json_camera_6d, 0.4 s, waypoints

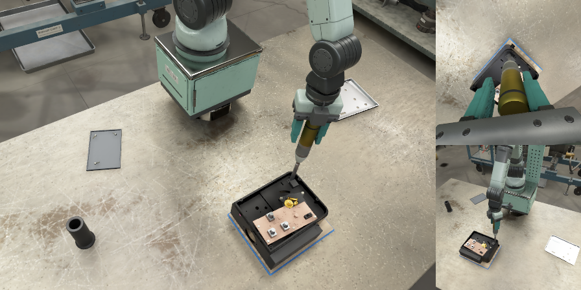R 212 -21 784, -5 68 73, 100 7 0, 46. Camera 829, 8 -60 -80
{"arm": {"position": [0.212, -0.021, 0.784], "rotation": [0.056, -0.731, 0.681, 0.997, 0.074, -0.002], "gripper": 0.046}}

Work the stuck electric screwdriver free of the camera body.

{"arm": {"position": [0.210, -0.021, 0.784], "rotation": [0.057, -0.730, 0.681, 0.997, 0.072, -0.005], "gripper": 0.046}}
